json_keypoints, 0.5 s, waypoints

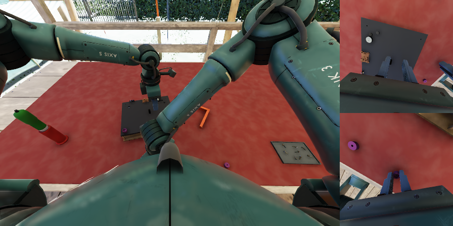R 245 36 30, 0 0 -100, 77 -63 0, 18. L 464 67 121, 0 -1 -100, -97 -23 0, 33. Base. Head 0 50. Camera 106 0 486, 64 0 -77, 0 -100 0
{"right": {"points": [245.0, 35.5, 149.7, 230.1, 47.9, 29.8, 259.8, 23.7, 29.7]}, "left": {"points": [463.5, 67.3, 240.7, 438.2, 60.7, 120.7, 489.5, 72.7, 120.8]}, "base": [0.0, 0.0, 0.000], "head": [0.000, 0.872]}

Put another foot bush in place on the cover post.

{"right": {"points": [319.3, -89.0, 235.2, 311.3, -82.5, 115.2, 326.9, -95.3, 115.2]}, "left": {"points": [463.7, 67.4, 240.6, 438.4, 60.8, 120.5, 489.8, 72.8, 120.7]}, "base": [-0.2, -0.1, 0.000], "head": [0.000, 0.871]}
